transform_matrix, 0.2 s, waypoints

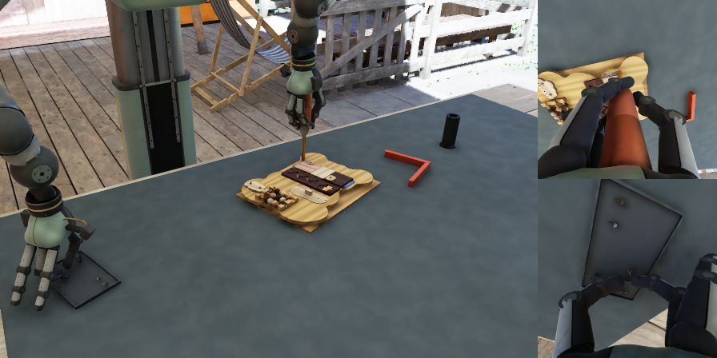R 498 -416 17, 0 0 -100, 68 -74 0, 7, tips 0 -13 129, 23 100 132, 0 12 131, -23 102 129. L 371 251 142, 0 10 -100, 0 100 10, 27, tips 0 15 144, 23 0 146, 0 -30 146, -23 -1 145. Base. Camera 1332 -454 644, -74 45 -50, 52 85 0
right matrix: 0.737 0.676 0.004 0.498 0.676 -0.737 0.002 -0.416 0.004 0.001 -1.000 0.017; gripper: 0.007; thumb: 0.000 -0.013 0.129; index: 0.023 0.100 0.132; middle: 0.000 0.012 0.131; ring: -0.023 0.102 0.129
left matrix: -1.000 -0.002 0.003 0.371 -0.002 0.995 0.096 0.251 -0.003 0.096 -0.995 0.142; gripper: 0.027; thumb: 0.000 0.015 0.144; index: 0.023 0.000 0.146; middle: 0.000 -0.030 0.146; ring: -0.023 -0.001 0.145
base: 0.000 0.000 0.000

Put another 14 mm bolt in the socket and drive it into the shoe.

right gripper: 0.008; index: 0.023 0.102 0.129; middle: 0.000 0.011 0.131; ring: -0.023 0.103 0.128
left matrix: -1.000 -0.001 0.002 0.371 -0.001 0.995 0.095 0.251 -0.002 0.095 -0.995 0.139; gripper: 0.012; thumb: 0.000 -0.002 0.136; index: 0.023 -0.001 0.146; middle: 0.000 -0.002 0.137; ring: -0.023 0.000 0.146
